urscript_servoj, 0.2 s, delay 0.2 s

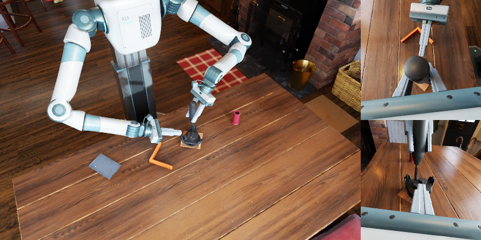R joints 48 41 -91 100 -61 8 -70, 536 2 110, 24 88 -41, 96 -27 -2, 0. L joints 54 41 -69 113 74 -68 -21, 538 77 193, 5 -50 -87, -100 -9 0, 37. Torso joints 835. Base. Camera 1318 -409 1220, -58 31 -75, 49 87 -2
servoj([0.8416, 0.7141, -1.5958, 1.7442, -1.0650, 0.1433, -1.2143]) # right
rq_move(255) # right
servoj([0.9451, 0.7165, -1.2085, 1.9648, 1.2951, -1.1818, -0.3729]) # left
rq_move(182) # left
set_torso([0.835])
set_base([0.000, 0.000, 0.0000])

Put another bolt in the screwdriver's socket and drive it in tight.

servoj([1.1246, 0.6123, -2.0571, 1.8538, -0.8832, -0.3401, -1.1607]) # right
servoj([0.9399, 0.7146, -1.2124, 1.9591, 1.2890, -1.1791, -0.3762]) # left
rq_move(255) # left
set_base([0.000, 0.000, -0.0005])
